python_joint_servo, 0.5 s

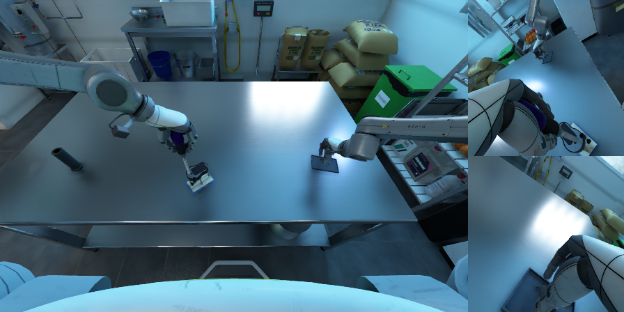R joints 67 75 -97 96 -139 30 -101, 609 -397 25, 3 5 -100, 99 -11 3, 4, tips 17 36 122, 19 65 124, 7 47 80, -11 43 72. L joints 99 77 -108 120 -71 32 158, 478 164 245, 0 9 -100, -34 94 8, 20, tips 16 -33 133, 27 -70 135, 7 -68 134, -12 -46 60. Torso joints 721. Base. Head 0 52. Camera 131 0 652, 61 0 -79, 0 -100 0
right.servo_j([1.161, 1.310, -1.696, 1.672, -2.425, 0.526, -1.760])
right.gripper.move(0.004)
right.move_thumb(0.017, 0.036, 0.122)
right.move_index(0.019, 0.065, 0.124)
right.move_middle(0.007, 0.047, 0.080)
right.move_ring(-0.011, 0.043, 0.072)
left.servo_j([1.721, 1.340, -1.884, 2.089, -1.243, 0.566, 2.762])
left.gripper.move(0.020)
left.move_thumb(0.016, -0.033, 0.133)
left.move_index(0.027, -0.070, 0.135)
left.move_middle(0.007, -0.068, 0.134)
left.move_ring(-0.012, -0.046, 0.060)
torso.move(0.721)
base.move(0.000, 0.000, 0.000)
head.move(0.000, 0.908)

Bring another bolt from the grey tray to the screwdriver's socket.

right.servo_j([1.113, 1.274, -1.667, 1.649, -2.484, 0.538, -1.713])
right.move_thumb(0.017, 0.036, 0.123)
right.move_index(0.018, 0.065, 0.124)
right.move_middle(0.006, 0.047, 0.080)
left.servo_j([1.722, 1.340, -1.883, 2.089, -1.242, 0.567, 2.762])
left.gripper.move(0.005)
left.move_thumb(0.009, -0.070, 0.116)
left.move_index(0.023, -0.050, 0.128)
left.move_middle(0.006, -0.053, 0.127)
